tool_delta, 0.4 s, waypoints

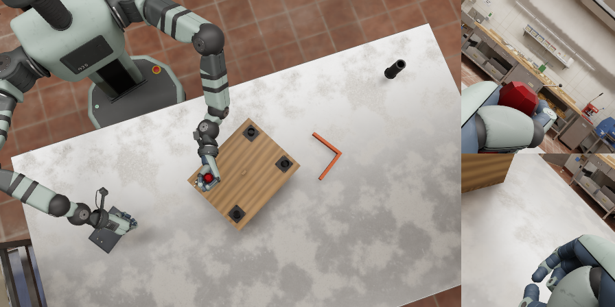R -349 1325 -25, 22 95 22, 76 -3 -65, 0, tips 15 31 91, 15 48 92, 5 36 62, -8 34 56. L -101 1128 58, -60 -9 -80, -80 7 59, 0, tips 31 -55 86, 16 -29 61, 5 -28 60, -7 -25 56. Base. Camera 1418, 0 99 15, 100 0 0

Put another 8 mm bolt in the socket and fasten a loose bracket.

R408468510507514495500t500500500i500499500m500500499r500500500 L494500499500501499500t498493495i501492484m500490490r499490487 B500500500
